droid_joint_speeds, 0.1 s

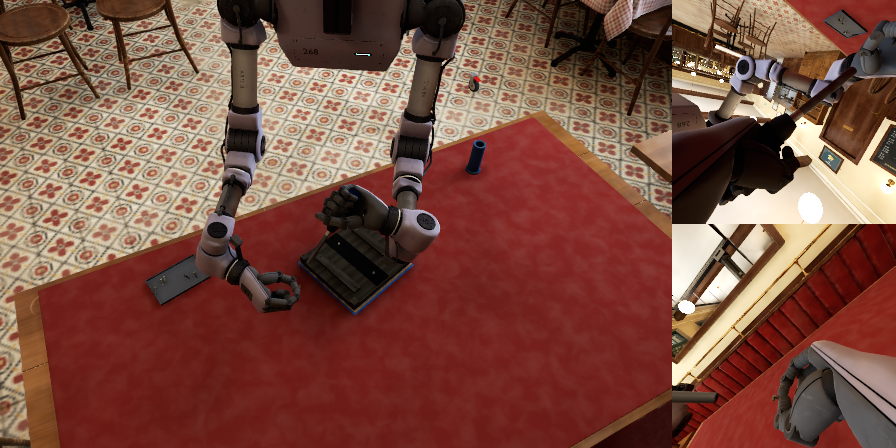R joints 15 2 80 77 -68 7, 527 -45 183, -23 95 -21, 97 22 -8, 0, tips 16 40 108, 21 50 110, 5 43 71, -11 40 63, -27 38 57. L joints 10 -5 83 -75 90 -25, 468 3 401, 51 -66 55, 72 68 15, 0, tips 35 -64 103, 21 -38 67, 5 -38 67, -11 -33 63, -26 -31 60. Torso joints 546. Base. Camera 1161 96 1205, -63 -6 -77, -9 100 0

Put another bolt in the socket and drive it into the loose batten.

[0.02, 0.00, -0.01, -0.04, -0.05, 0.00, 1.00, 0.000, 0.000, 0.000, 0.000, 0.000, 0.000, 0.000, 0.000, 0.000, 0.000, 0.000, 0.000, 0.000, 0.000, 0.000, 0.01, 0.00, 0.00, -0.04, 0.02, -0.04, 1.00, 0.000, 0.000, 0.000, 0.000, 0.000, 0.000, 0.000, 0.000, 0.000, 0.000, 0.000, 0.000, 0.000, 0.000, 0.000, 0.000, 0.000, 0.000, 0.00]
